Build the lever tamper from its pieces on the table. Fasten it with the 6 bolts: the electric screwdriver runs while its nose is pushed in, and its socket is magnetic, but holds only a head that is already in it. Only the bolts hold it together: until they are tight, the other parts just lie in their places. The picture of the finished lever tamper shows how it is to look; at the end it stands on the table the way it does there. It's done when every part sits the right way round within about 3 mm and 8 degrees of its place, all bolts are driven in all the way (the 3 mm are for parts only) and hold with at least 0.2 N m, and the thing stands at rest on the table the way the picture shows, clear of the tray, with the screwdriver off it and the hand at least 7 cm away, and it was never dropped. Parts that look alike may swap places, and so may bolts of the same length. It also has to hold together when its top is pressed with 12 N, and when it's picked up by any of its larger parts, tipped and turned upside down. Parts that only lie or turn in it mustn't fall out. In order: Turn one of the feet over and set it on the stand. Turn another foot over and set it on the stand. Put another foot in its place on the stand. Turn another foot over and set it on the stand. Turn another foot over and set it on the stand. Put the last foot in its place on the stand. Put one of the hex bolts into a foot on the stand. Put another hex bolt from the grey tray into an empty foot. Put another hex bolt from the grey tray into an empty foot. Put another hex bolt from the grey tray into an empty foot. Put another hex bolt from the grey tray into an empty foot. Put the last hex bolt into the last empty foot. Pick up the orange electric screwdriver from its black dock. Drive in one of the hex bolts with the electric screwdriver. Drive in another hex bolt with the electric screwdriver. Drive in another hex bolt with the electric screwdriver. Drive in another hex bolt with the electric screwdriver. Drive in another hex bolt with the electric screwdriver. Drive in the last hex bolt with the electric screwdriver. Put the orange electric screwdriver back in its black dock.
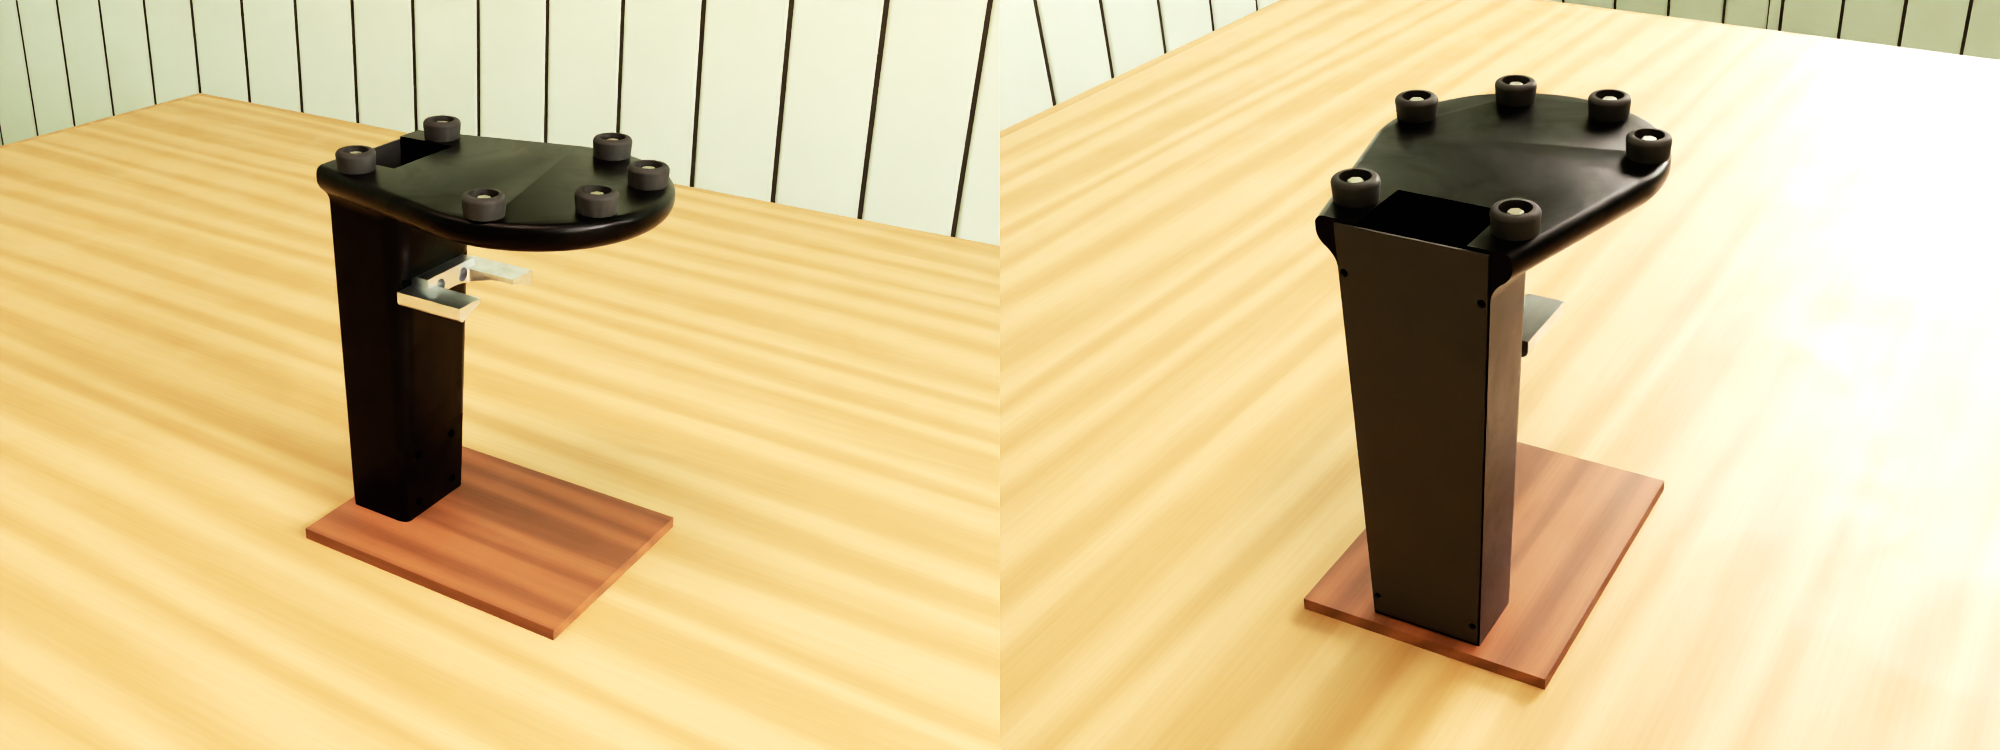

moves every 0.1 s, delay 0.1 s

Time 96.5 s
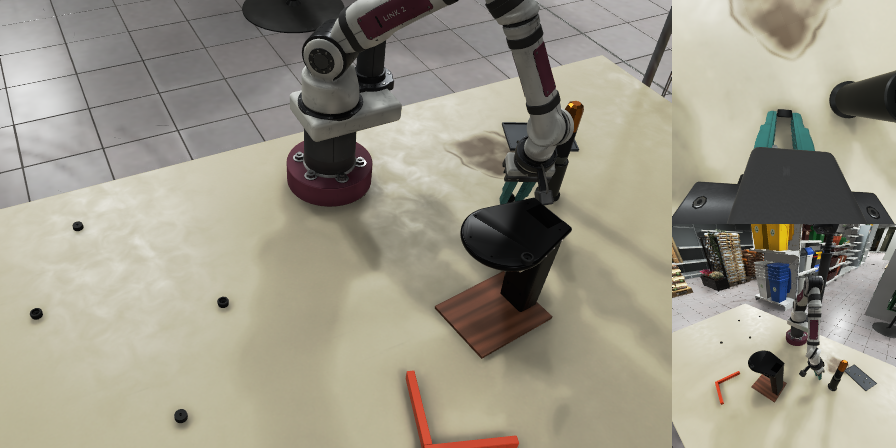C544 R588717496500594534600500500018

R500483491492499500500
R501479485487499500500
R500474477482499501500
R499468471477499501500
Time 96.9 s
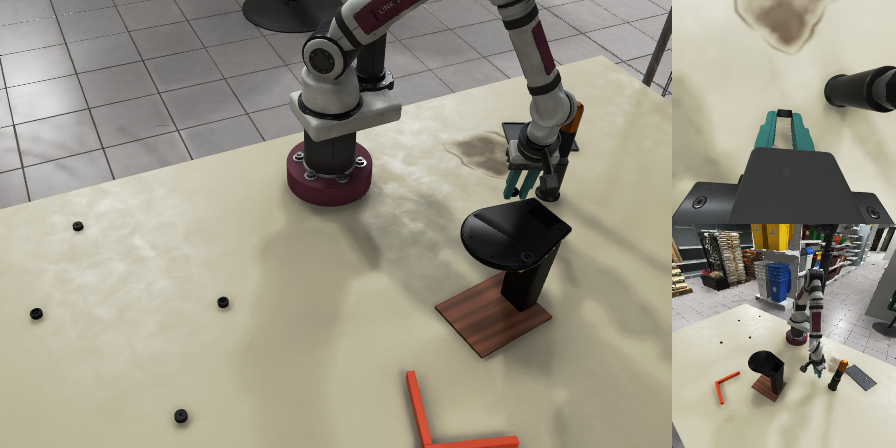C544 R589709491500598521600500501018

R499463468474499500500
R498459468474498500500
R497457467474498501500
R497457467473499501500
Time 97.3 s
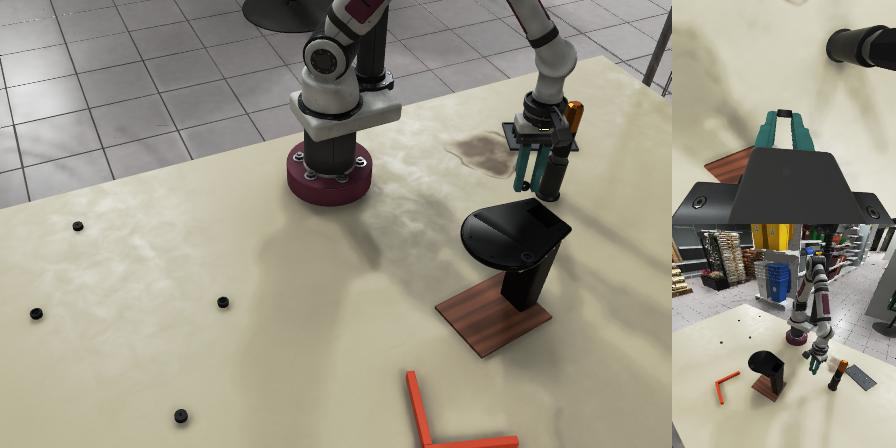C544 R588692478501599485600499504018

R497457466472499500500
R496459465471499500500
R495460464470499500500
R495464463470499499500
